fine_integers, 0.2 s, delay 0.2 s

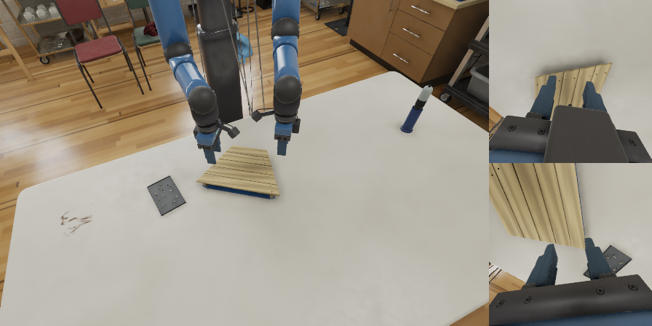R 439 -220 161, -1 0 -100, 81 -59 -1, 44. L 505 2 164, 0 0 -100, 81 -59 0, 44. Base. Camera 1054 -323 832, -61 21 -76, 38 92 -6
43875,-21990,16148,-27964,-14161,97,4410,50468,250,16396,27979,14258,-78,4432,0,0,0

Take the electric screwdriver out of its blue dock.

43878,-22011,16144,-27962,-14159,97,4410,50514,3442,17297,28048,14137,-80,7032,1,-22,-2
